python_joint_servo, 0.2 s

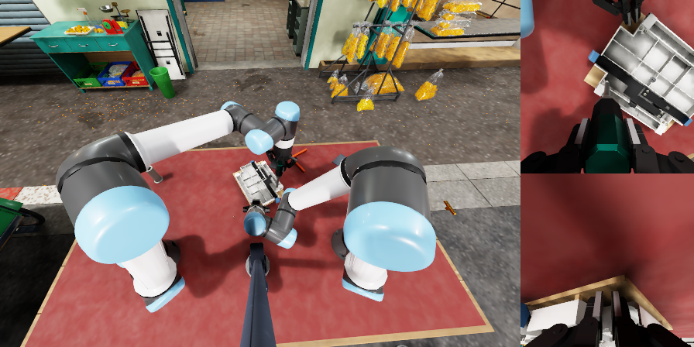R joints 63 20 135 170 123 64, 261 -10 33, 57 -5 -82, 9 100 0, 8. L joints 48 18 86 103 90 18, 365 -121 231, -2 0 -100, 50 87 -1, 33. Camera -89 -5 852, 56 -4 -83, -6 -100 0
right.servo_j([1.107, 0.358, 2.361, 2.971, 2.144, 1.121])
right.gripper.move(0.008)
left.servo_j([0.837, 0.315, 1.498, 1.792, 1.566, 0.317])
left.gripper.move(0.033)

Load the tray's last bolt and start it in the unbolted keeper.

right.servo_j([1.106, 0.362, 2.361, 2.975, 2.141, 1.120])
right.gripper.move(0.009)
left.servo_j([0.837, 0.315, 1.493, 1.787, 1.568, 0.316])
left.gripper.move(0.000)
